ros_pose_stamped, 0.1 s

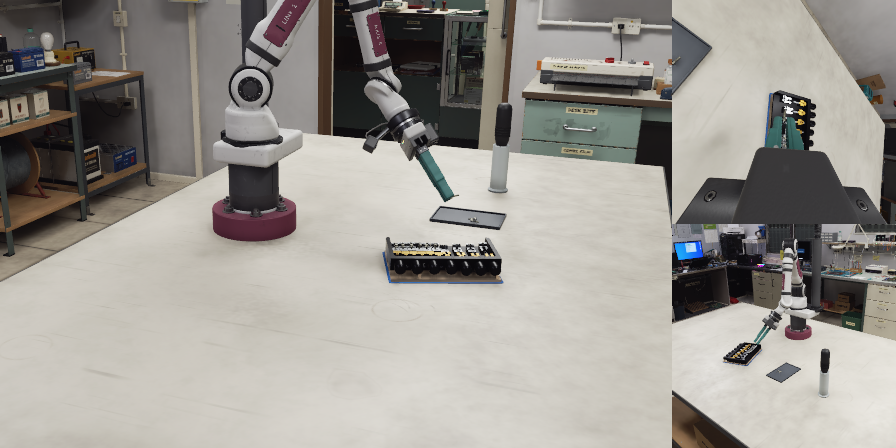R 385 32 108, 62 -28 -73, 29 -78 55, 6. Camera 661 -1350 532, -32 89 -33, 94 34 1
pose: {position: {x: 0.3851, y: 0.0322, z: 0.1081}, orientation: {x: 0.900, y: 0.237, z: 0.285, w: 0.230}}
gripper: {position: 0.0060}

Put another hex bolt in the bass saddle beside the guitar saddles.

pose: {position: {x: 0.3837, y: 0.0166, z: 0.1065}, orientation: {x: 0.845, y: 0.352, z: 0.264, w: 0.305}}
gripper: {position: 0.0000}
